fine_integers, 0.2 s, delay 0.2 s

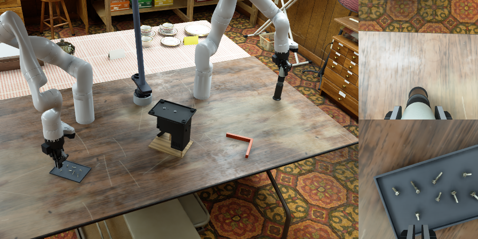R 404 -523 58, 1 0 -100, 88 48 1, 7. L 235 723 179, -1 30 -96, 100 3 0, 36. Camera 1738 -633 1211, -73 36 -58, 41 91 5
40413,-52269,5830,16042,26892,62,727,23464,72268,17873,-20245,-20909,-3079,3619

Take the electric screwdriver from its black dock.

40661,-52597,5386,13897,28173,-20,864,23451,72271,17875,-20245,-20903,-3081,28
